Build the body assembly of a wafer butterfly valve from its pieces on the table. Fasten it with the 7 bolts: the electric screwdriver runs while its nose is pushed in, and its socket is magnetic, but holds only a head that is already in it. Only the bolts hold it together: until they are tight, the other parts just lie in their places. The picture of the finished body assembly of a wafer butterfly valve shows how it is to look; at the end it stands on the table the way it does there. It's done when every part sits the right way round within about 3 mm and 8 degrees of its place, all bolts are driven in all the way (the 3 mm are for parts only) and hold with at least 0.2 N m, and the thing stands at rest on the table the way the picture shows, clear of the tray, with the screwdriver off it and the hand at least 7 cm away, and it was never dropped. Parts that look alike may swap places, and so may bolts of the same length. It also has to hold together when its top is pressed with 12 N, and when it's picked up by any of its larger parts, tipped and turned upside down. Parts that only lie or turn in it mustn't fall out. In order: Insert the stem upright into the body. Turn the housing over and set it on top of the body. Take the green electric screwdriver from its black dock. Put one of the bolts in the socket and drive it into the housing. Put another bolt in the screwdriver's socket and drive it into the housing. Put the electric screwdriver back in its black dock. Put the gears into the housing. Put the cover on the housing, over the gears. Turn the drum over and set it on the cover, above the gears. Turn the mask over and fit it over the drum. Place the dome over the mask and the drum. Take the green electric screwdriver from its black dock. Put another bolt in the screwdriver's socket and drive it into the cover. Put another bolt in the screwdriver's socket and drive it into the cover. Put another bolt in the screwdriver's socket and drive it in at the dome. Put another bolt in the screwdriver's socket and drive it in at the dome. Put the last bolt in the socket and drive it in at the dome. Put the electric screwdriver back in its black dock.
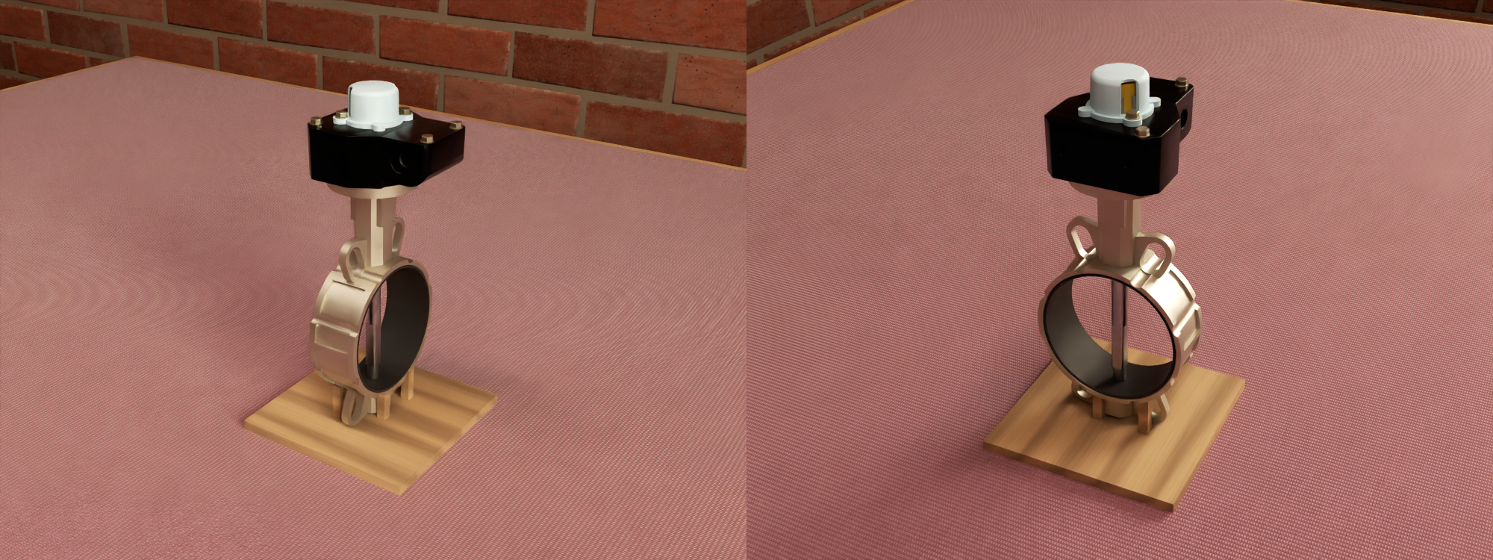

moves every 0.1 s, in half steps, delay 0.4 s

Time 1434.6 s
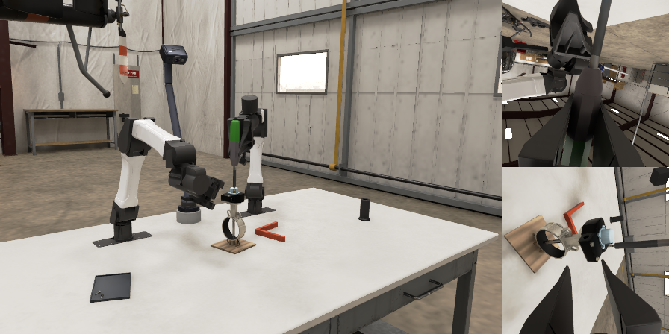C510 R473580573564547561539412528040 L488546579471527408595494468030

L497474485486500502500
L497468485
hold
hold
L499466484
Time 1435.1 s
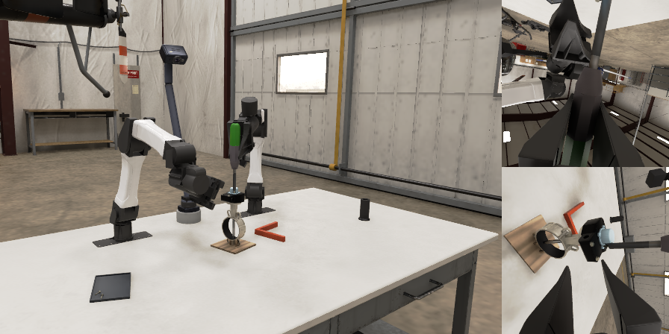C510 R473580573564547561539412528040 L488548579471530409595495468030

hold
hold
hold
hold
hold
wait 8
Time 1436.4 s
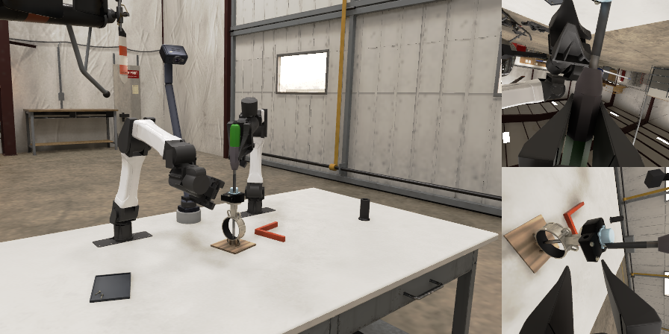C510 R473580573564547561539412528040 L488549579471530409595495468030

hold
hold
hold
hold
hold
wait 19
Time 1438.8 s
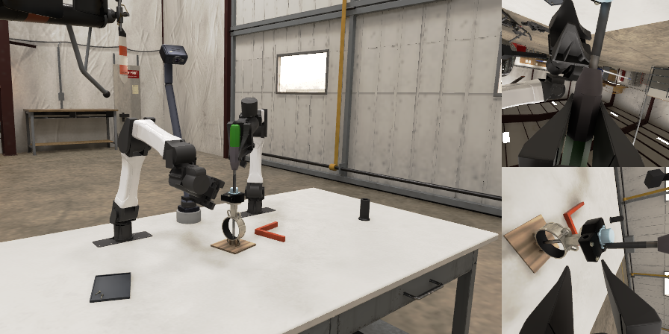C510 R474580573564547561538412528040 L488549579471530409595495468030

L499454484480500502500
L504436482478500503500
L504428482475500503500
L504428482
hold
L502432481
L501442483478500503500
L496462482483500502500
L495470484486502502500
L495472484
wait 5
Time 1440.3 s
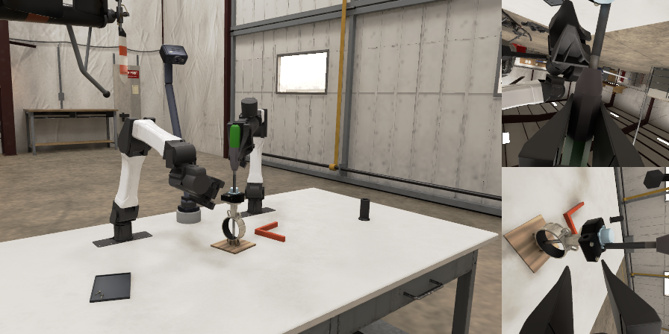C510 R474580573564547561538412528040 L488549578471530409595495468030

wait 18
L497468485
hold
hold
hold
hold
hold
hold
hold
hold
hold
hold
hold
hold
hold
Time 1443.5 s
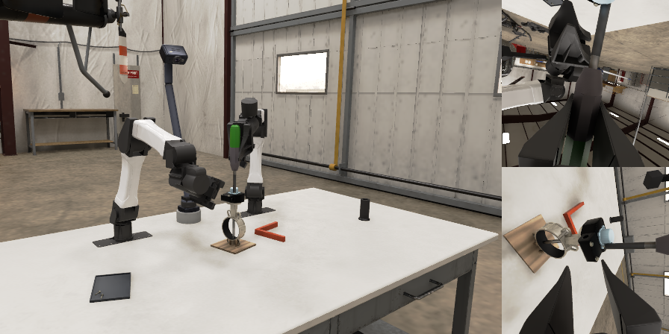C510 R474580573564547561538412528040 L488549578471530409595495468030

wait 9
R505494504501498493460 L497464490
R499488507497496490500 L500458500482500501500
R497488510491494485500 L501470506487500500500
R496488512482490481500 L501500511497500498500
R497488513472486474500 L504532518507500498500
R497488513463482466500 L506564525518500496500
R500486513457478461500 L507594533531500496500
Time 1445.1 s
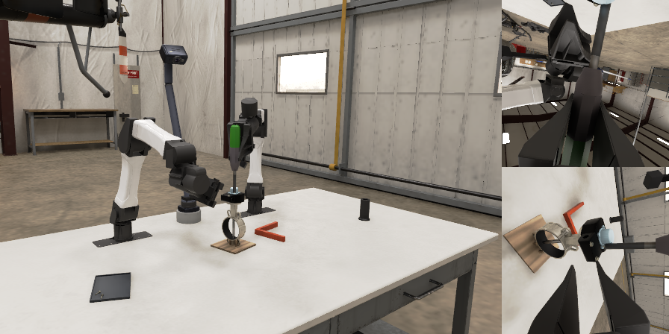C510 R474579573564547561538412528017 L488549578471530409595495468030

R500488510454476459500 L508620542543500493500
R501490508454476459500 L508646552556500493500
R502490507452476458500 L509670563567500492500
R502490507452476458500 L510682569572498492500
R504488505452476458500 L510682569
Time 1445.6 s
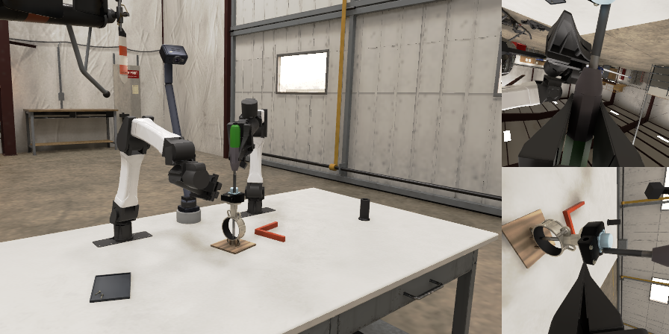C510 R473578575565547560527412539000 L488550579471529409595494468030

R505486504450476456500 L510680569572498492500
R508484503450478456500
R508486503450478456500 L510676566
R509486505450478456500
R512490504449478458500 L510676566
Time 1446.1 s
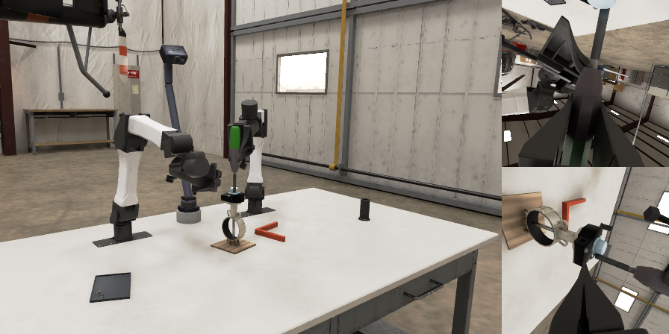C510 R474576576568546558504420559000 L488551579471530409595495468030

R513494500449478458500
R514500498451478459500
R515504497451478459500
R515506497449480458500 L511676567
R515504497449480458500
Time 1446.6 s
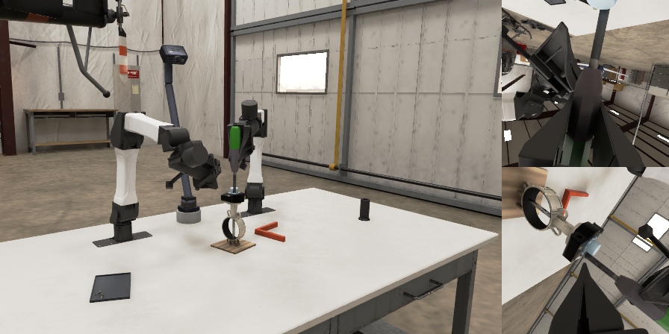C510 R475574577571544555480437575000 L488552579471530409595495468030

R514502498449480455500 L511678567
R515496494447480454500
R516496495447480454500
R516494495449480455500 L510678566
R517492498449480455500
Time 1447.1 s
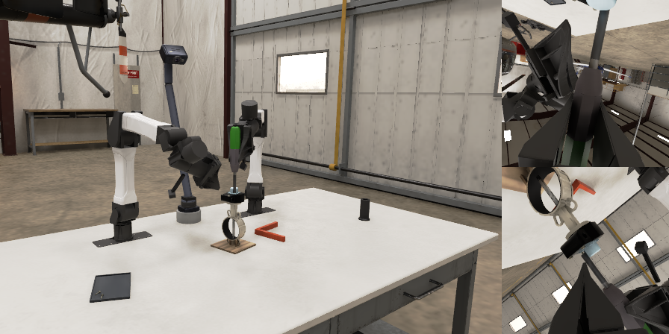C510 R476575578573541554461460583000 L488552579471530409595495468030

R518490499449480455500
R517490501450482456500 L511678567
R519490502452484458500 L510678566
R519494502460486464500
R519502502
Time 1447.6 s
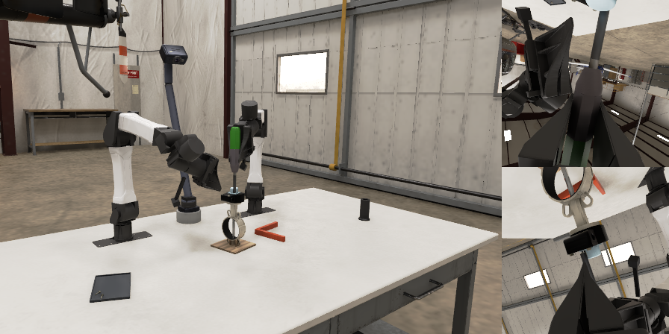C510 R478575578576538553447490584000 L488552579471530409595495468030

R520512500 L510678566
R520528500487498490500
R516532499 L510678566
R513528500494502498500
R510528497496502502500 L510678566
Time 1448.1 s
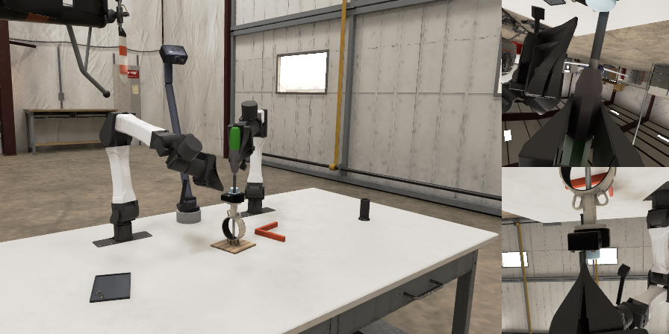C510 R480575579578534552440517578000 L487552579471530409595495468030

R502532497499504507500
R496544499502506514500 L510680566
R488554499504508518500
R483566499506508525500
R478576498508510529500 L510678566
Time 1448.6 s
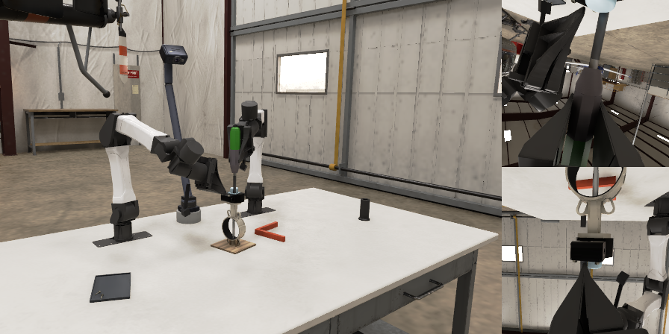C510 R482578580579533552440523576000 L487552579471530409595495468030

R476580499508510532500
hold
hold
R476580502
hold
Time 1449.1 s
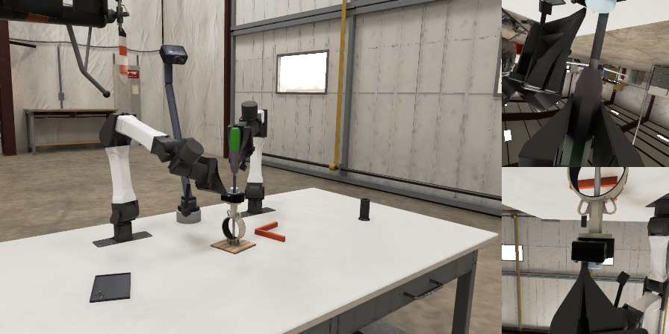C510 R482578579579533552440523577000 L487553579471530409595495468030

hold
hold
hold
hold
hold
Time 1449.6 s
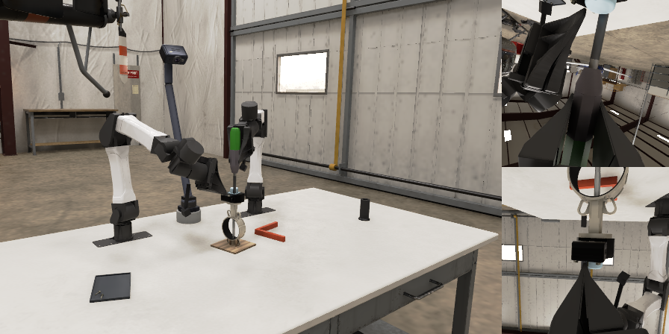C510 R482579579579533552440523577000 L487553579471530409595495468030

hold
hold
hold
hold
hold
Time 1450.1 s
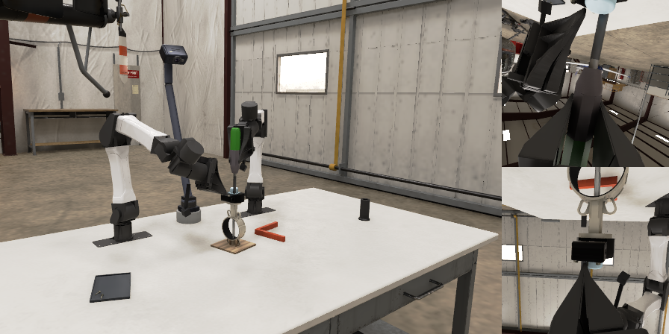C510 R482579579579533552440523577000 L487553579471530409595495468030

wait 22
L509658557565500492500
L509620537553500493500
L506584522541500494500
L503558512529500495500
L501536506519502495500
L501512498507502498500
L501488493497502498500
L499468489488504499500
L497446488480504500500
L498422483472504501500
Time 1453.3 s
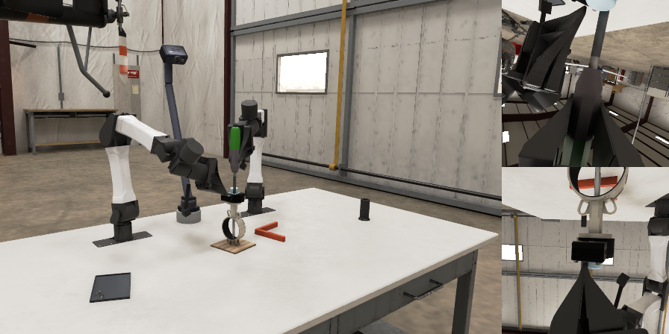C510 R482579579579533552440523577000 L488551579471530409595495468030

L495396486463504502500
L497368498456504504500
L496346505451502505500
L495332506445502505500
L495322506441504505500
L497312508438502505500
L498302509435502505500
L499292512431504504500
L499286512429504506500
L499286512
hold
L499324512441504505500
L499358512
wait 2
